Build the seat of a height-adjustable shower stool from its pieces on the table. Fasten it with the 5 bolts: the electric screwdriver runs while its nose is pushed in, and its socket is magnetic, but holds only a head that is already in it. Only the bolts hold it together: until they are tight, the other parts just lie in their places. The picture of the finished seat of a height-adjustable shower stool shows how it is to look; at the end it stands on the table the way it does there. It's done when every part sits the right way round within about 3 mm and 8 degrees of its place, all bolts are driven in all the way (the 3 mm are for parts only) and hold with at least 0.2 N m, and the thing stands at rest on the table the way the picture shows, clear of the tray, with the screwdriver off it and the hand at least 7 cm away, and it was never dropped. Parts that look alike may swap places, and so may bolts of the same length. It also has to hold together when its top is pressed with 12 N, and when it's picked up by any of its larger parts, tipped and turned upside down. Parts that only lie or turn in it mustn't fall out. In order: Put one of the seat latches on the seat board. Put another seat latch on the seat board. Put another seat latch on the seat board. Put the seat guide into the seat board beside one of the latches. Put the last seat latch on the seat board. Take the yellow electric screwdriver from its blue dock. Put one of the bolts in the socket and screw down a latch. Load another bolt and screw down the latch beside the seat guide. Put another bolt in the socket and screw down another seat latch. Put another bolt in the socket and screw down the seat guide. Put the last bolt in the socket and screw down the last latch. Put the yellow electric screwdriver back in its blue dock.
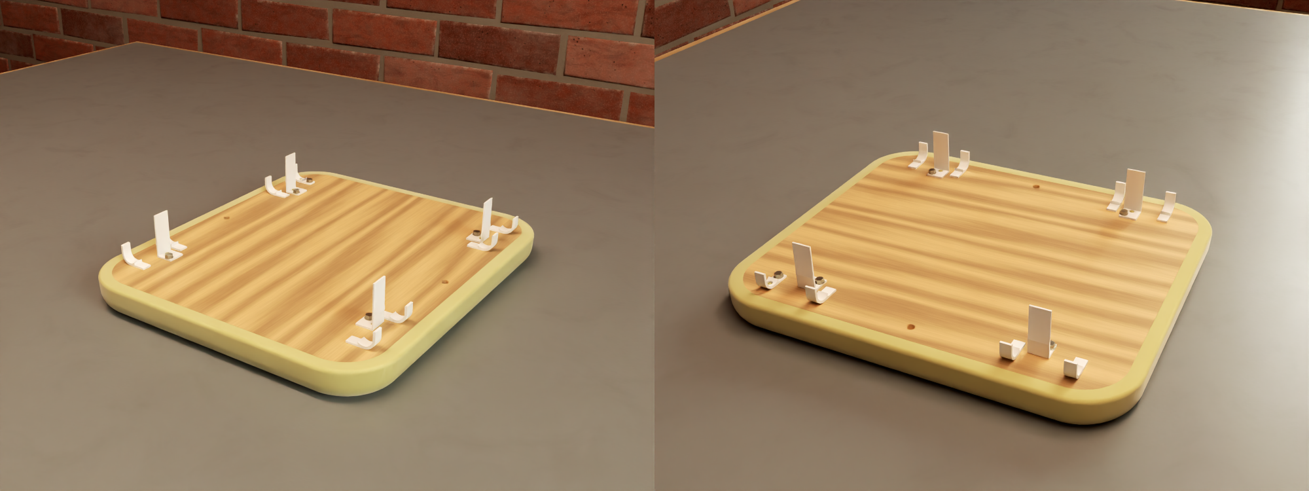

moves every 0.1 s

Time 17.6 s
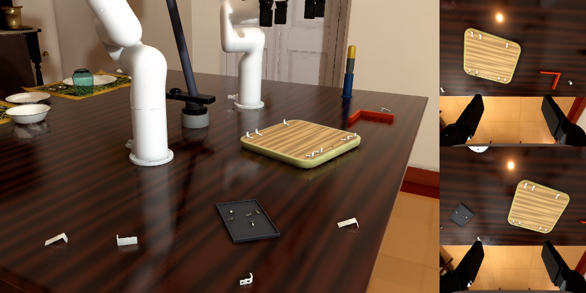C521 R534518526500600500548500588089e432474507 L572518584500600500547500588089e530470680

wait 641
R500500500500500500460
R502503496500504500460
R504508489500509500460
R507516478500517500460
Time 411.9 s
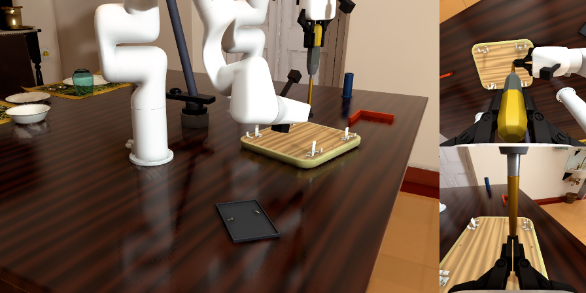C521 R560578530567525570573500431002e465474502 L563531533500600500420500441031e540479636

L500500500500531500500
L500500500500531500500
R500500500500500499500 L500499500499531500500
L500498500500530500500
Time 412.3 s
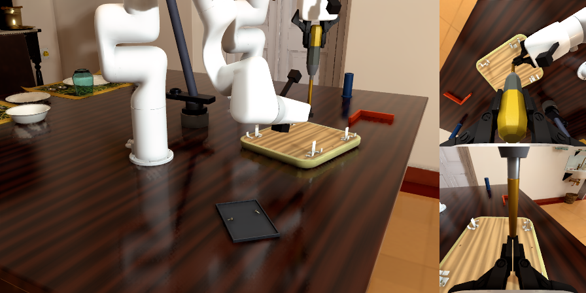C521 R561578530567524570573500431002e465474502 L563531534500600500402500482031e541479637

L499499499500520500500
L500499499500504501500
L500499499500496501500
hold
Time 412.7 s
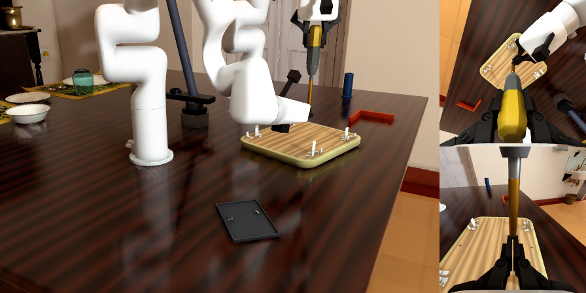C521 R560578530567524570573499431002e465475502 L563531533500600500400500496031e541479636

L499499500499499500500
hold
hold
hold
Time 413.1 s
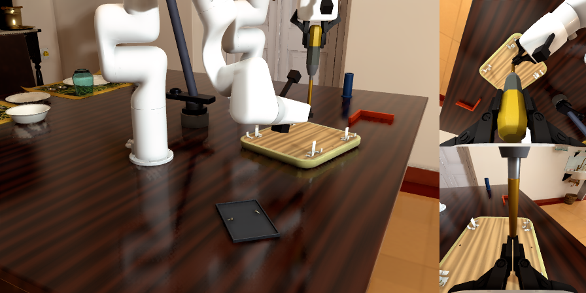C521 R560578530567524570573499431002e465475502 L563531533500600500400500495031e541479637

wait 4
R500500500500500500514
R500500500500500500508
hold
hold
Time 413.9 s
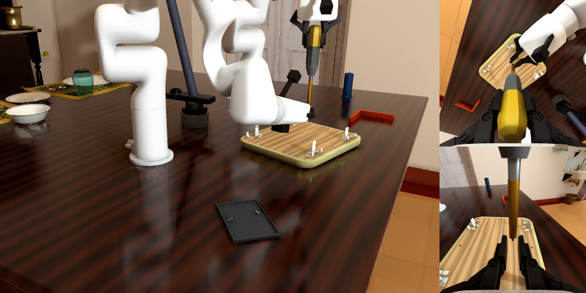C521 R560578530567524570573499431015e465475502 L563531533500600499400500495031e541479637

hold
hold
hold
hold
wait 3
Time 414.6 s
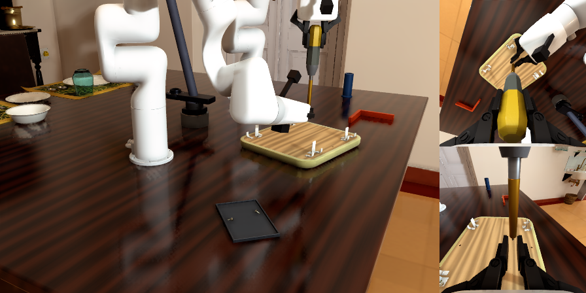C521 R560578530567524570573499431014e465475502 L563531533500600499400500495031e541479637

hold
hold
hold
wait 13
R500500499
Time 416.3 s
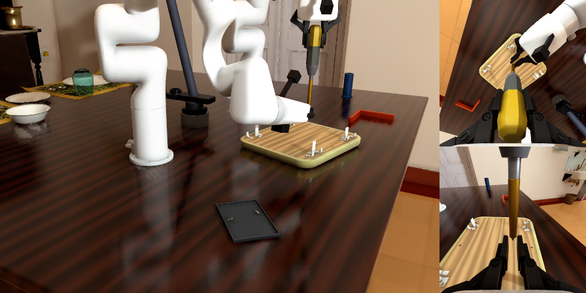C521 R560578530567524570573499431014e465475502 L563531533500600499400500495031e541479637

R497500497 L501497501
R493498492 L502495503
R486496486 L505492505
R481494481500500501500 L509493509500501500500
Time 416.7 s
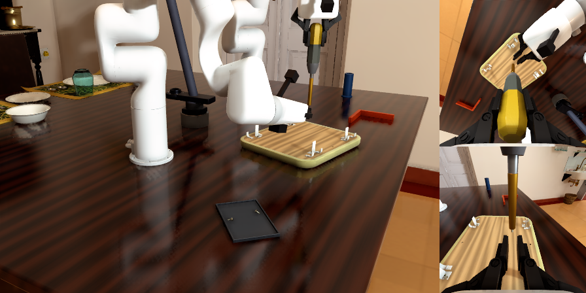C521 R558577527567524570572499431014e463473504 L564530534500600499400500495031e541478638

R478495482499501504500 L516497513500504500500
R481497488496504508500 L523503516500508500500
R486503501492507515500e499496589 L530511518501513500500
R493508513489511521500e490509608 L534517519500518500500
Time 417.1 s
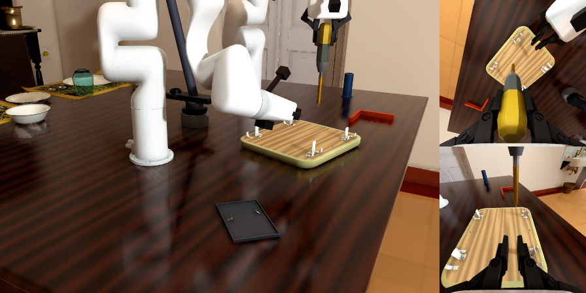C521 R550577522567537564568504427014e462470529 L573531541500600500400500507031e542476642

R499511521487515523500 L537522519500521500500
R501513523485518523500 L537522518500522500500
R501515525484520522500e450537567 L536524517500521500500
R500516522485520518500 L531523515500518500500
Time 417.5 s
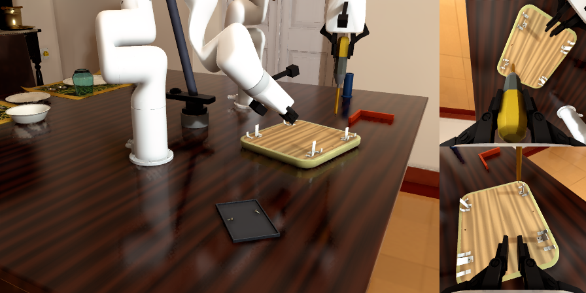C521 R549582531561570537546507412014e447482567 L588541548500600500407500537031e544475645

R499520520488516514500 L524522512500514500500
R498524514491511509500 L515519507500510500500
R498527507495506504500 L507512503
R500527505 L502507501
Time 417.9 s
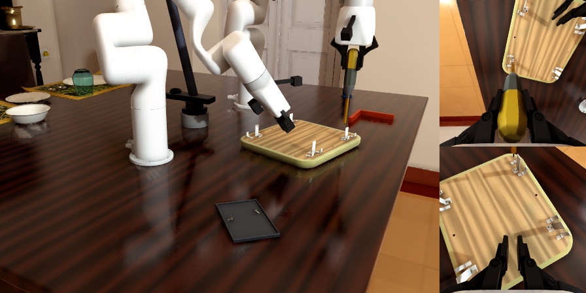C521 R549591537555582517530500404014e443488574 L596549552500600499414500551031e546476646

R499522500499501500500
R501514501
R500509500
R500506500
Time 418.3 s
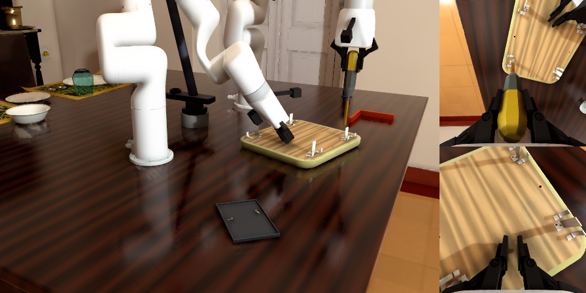C521 R549598537555582516529499404014e448491577 L596550552500600499414500551031e546476646

R500504501
R500502500
hold
hold
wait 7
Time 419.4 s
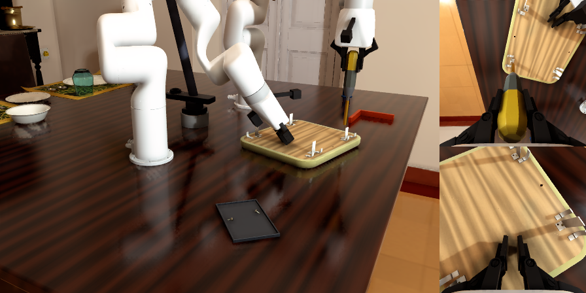C521 R549599537555582516529500404014e449491577 L596550552500600499414500551031e546476646

hold
hold
hold
hold
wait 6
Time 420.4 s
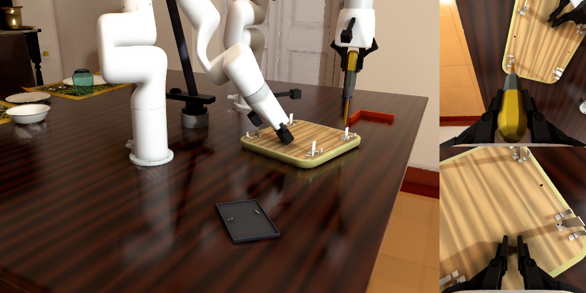C521 R549599537555582516529500404014e449491577 L596550552500600499414500551031e546476646

hold
hold
hold
hold
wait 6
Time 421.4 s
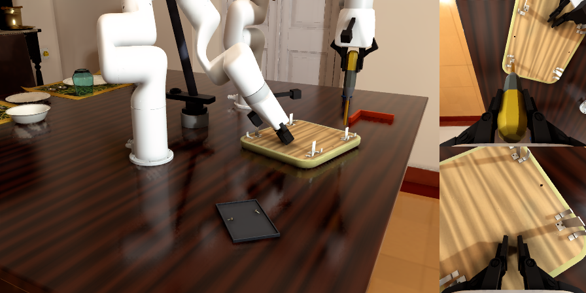C521 R549599537555582516529500404014e449491577 L596550552500600499414500551031e546476646

hold
hold
hold
hold
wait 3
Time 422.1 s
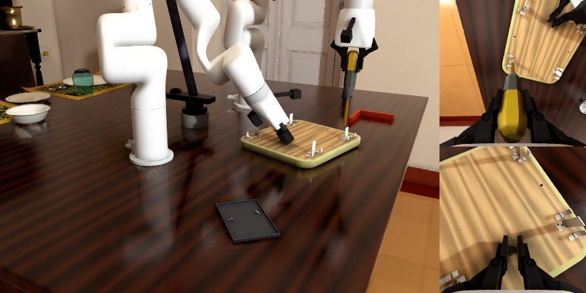C521 R549599537555582516529500404014e449491577 L596550552500600499414500551031e546476646

hold
hold
hold
hold
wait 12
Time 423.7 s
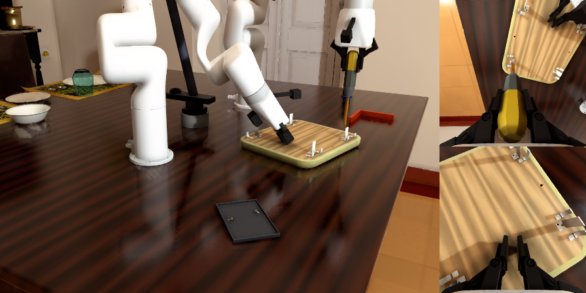C521 R549599537555582516529500404014e449491577 L596550552500600499414500551031e546476646

hold
hold
hold
hold
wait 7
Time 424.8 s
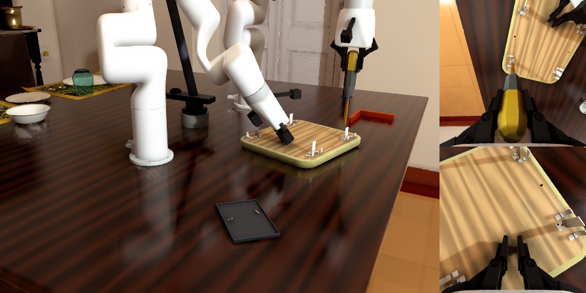C521 R549599537555582516529500404014e449491577 L596550552500600499414500551031e546476646

hold
hold
hold
hold
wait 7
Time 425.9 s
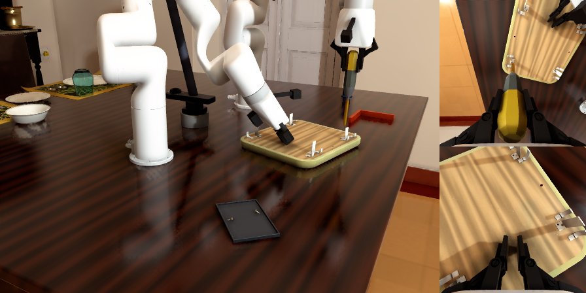C521 R549599537555582516529500404014e449491577 L596550552500600499414500551031e546476646

hold
hold
hold
hold
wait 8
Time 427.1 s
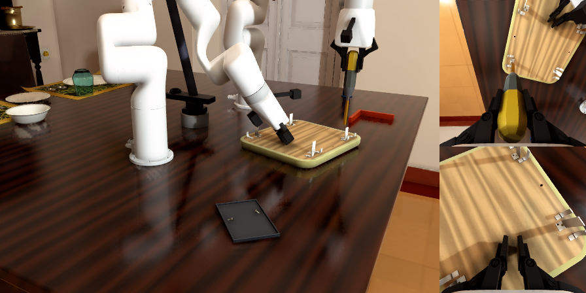C521 R549599537555582516529500404014e449491577 L596550552500600499414500551031e546476646

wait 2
L500502500
L500507499
L500512499
L501514499
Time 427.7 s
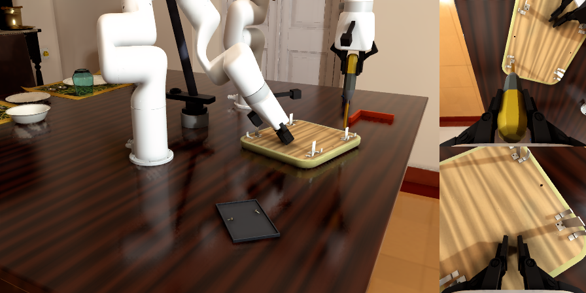C521 R549599537555582516529500404014e449491577 L596553552500600500414500551031e546476645

L501512499
L500509500
L500505500
hold
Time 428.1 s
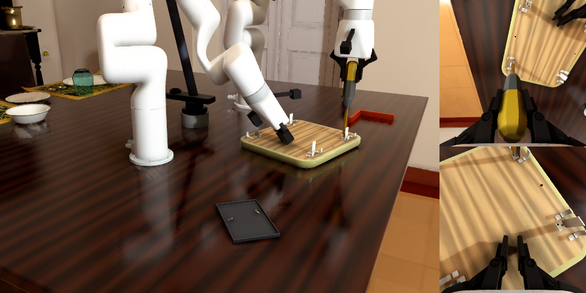C521 R549599537555582516529500404014e449491577 L596558551500600499414500551031e547476645

hold
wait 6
L500499500
L500500501500506500500
L500500501500513500500
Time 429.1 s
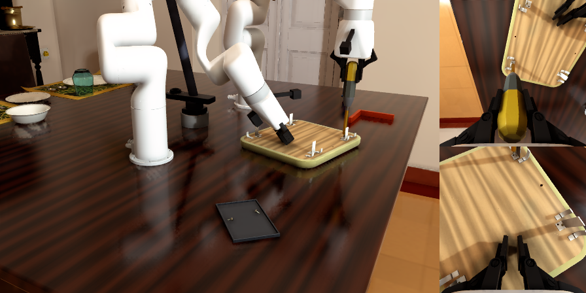C521 R549599537555582516529500404014e449491577 L596558552500600499415500553031e547476645

L500500500500518500500
L500500499500520499500
L500501499500520500500
L501500501500520500500
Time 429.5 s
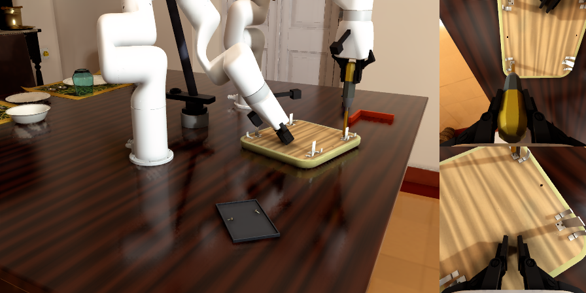C521 R549599537555582516529500404014e449491577 L596558551500600499433501575031e547476645

L501500501500510500500
L499499500500494500500
L499500499500483500500
L500500499500480500500
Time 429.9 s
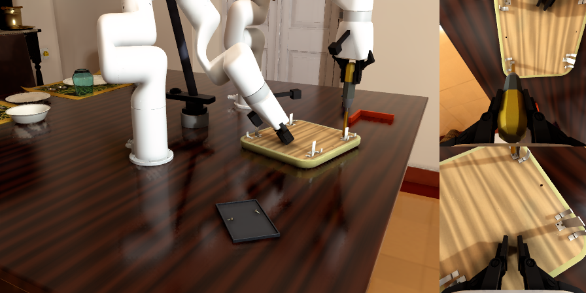C521 R549599537555582516529500404014e449491577 L596559551500600499432501573031e547476645

L501499500500480500500
L500499501500480500500
L500499501500480500500
L499500500500480500500
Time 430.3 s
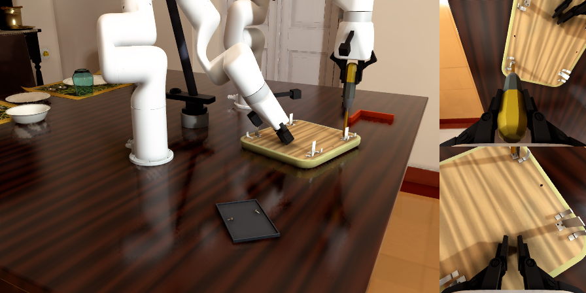C521 R549599537555582516529500404014e449491577 L596559552500600499413500550031e547476645

L499500499500480500500
L500500499500480500500
L501500500500481500500
L501500501500481500500
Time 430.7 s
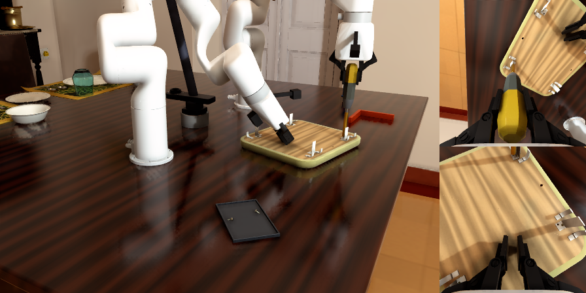C521 R549599537555582516529500404014e449491577 L596559551500600500403500523031e547477644

L500501501499490500500
L500501500500506499500
L500501499500517499500
L501501500500520499500
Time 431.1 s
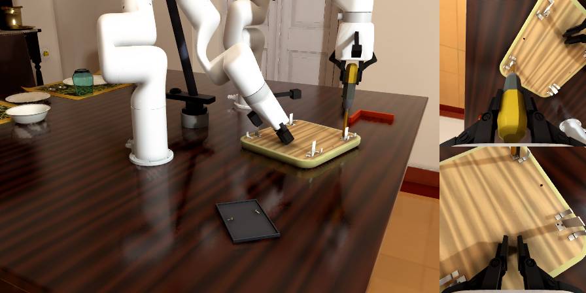C521 R549599537555582516529500404014e449491577 L596559551500600500403500525031e547477644

L501500501499520500500
L500500501500520500500
L499500500500520499500
L500500499500520499500
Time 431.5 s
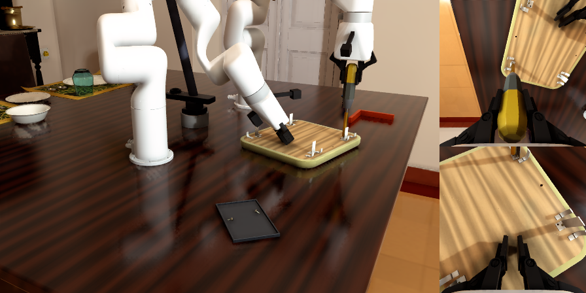C521 R549599537555582516529500404014e449491577 L596559552500600499415501552031e547476645

L501500500500510500500
L501500500500494500500
L500500500500488499500
hold
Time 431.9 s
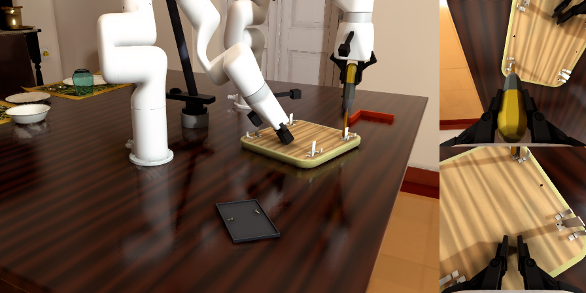C521 R549599537555582516529500404014e449491577 L596559551500600499415500553031e547476645

hold
hold
hold
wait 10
L500500500
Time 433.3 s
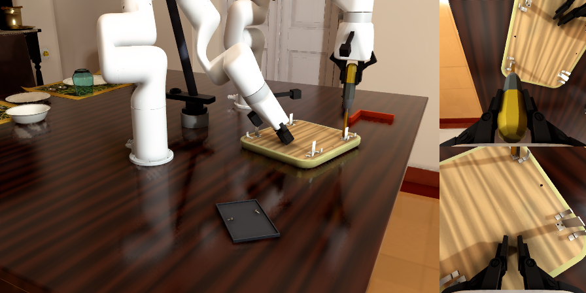C521 R549599537555582516529500404014e449491577 L596559552500600499414500551031e547476645

R500502500 L500501500
R500503500 L500502500
L500503500
L500505500
L500505500
L500505500
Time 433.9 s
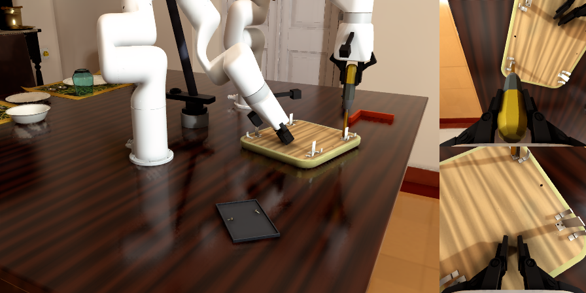C521 R549599537555582516529500404014e449491577 L596560551500600500414500551031e547477644

hold
hold
hold
L500505501
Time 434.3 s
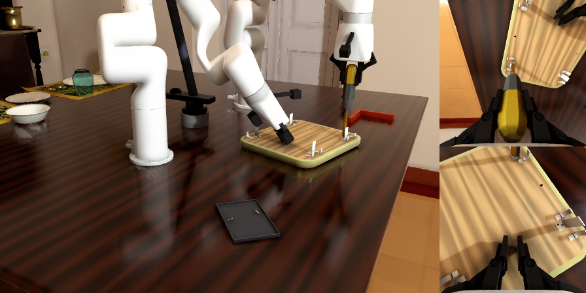C521 R549599537555582516529500404014e449491577 L596560551500600500414500551031e547477644

hold
hold
hold
hold
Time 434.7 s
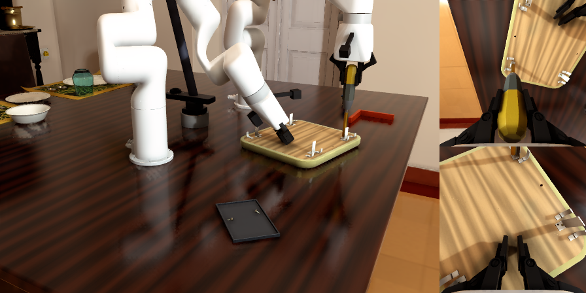C521 R549599537555582516529500404014e449491577 L596560552500600499414500551031e547476645

hold
hold
L500505500
hold
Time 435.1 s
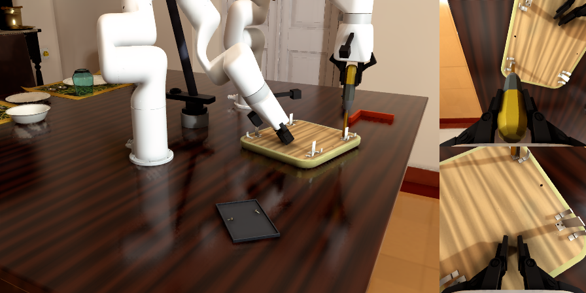C521 R549599537555582516529500404014e449491577 L596560551500600500414500551031e547477645

hold
hold
hold
L500505501
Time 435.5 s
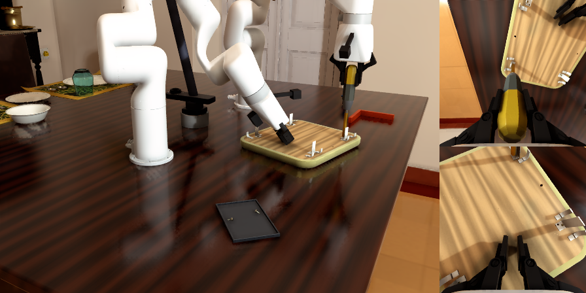C521 R549599537555582516529500404014e449491577 L596560551500600500414500551031e547477644

hold
hold
hold
hold
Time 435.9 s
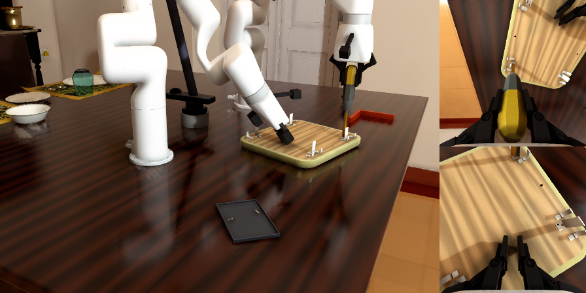C521 R549599537555582516529500404014e449491577 L596560552500600499414500551031e547477645

hold
L500505500
hold
hold
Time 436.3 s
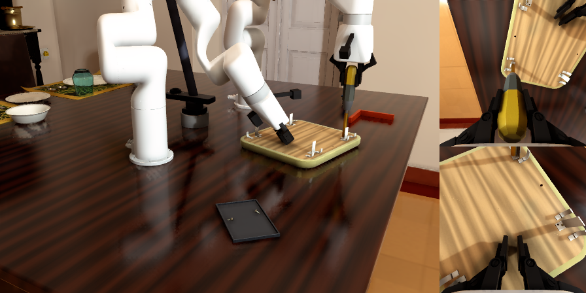C521 R549599537555582516529500404014e449491577 L596561551500600500414500551031e547477644

hold
hold
hold
L501505501
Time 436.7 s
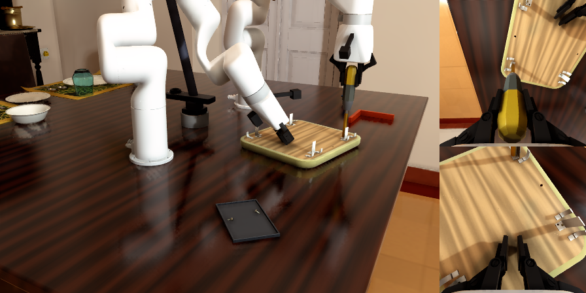C521 R549599537555582516529500404014e449491577 L596561551500600500414500551031e547477644

hold
hold
L500505500
hold
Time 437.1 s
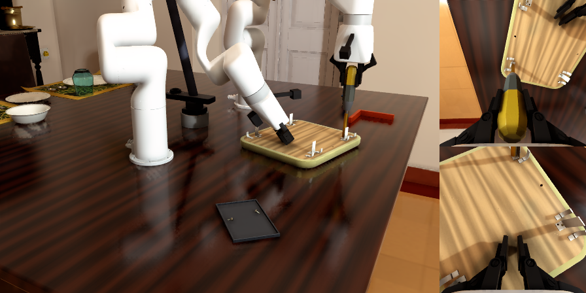C521 R549599537555582516529500404014e449491577 L596561551500600500414500551031e547477644

hold
hold
hold
hold
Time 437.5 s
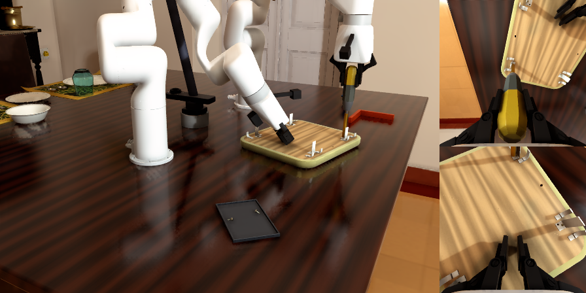C521 R549599537555582516529500404014e449491577 L596561551500600500414500551031e547477644

hold
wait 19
L500504500500499499500
L500504501500498499500
L500503501500497499500
